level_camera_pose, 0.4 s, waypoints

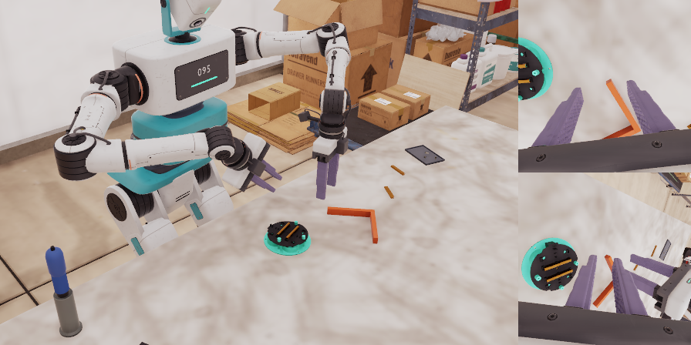R 43 752 1215, 48 71 52, 49 -71 51, 24. L 194 823 1300, 0 100 0, 47 0 88, 67. Base. Camera 911, 1 51 86, 100 -1 0
R511688554548571552549429551024 L549706575500600500547500588067 B500500500

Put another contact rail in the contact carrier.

R515688557546571554546429553024 L551706580500600499544500590067 B500500499
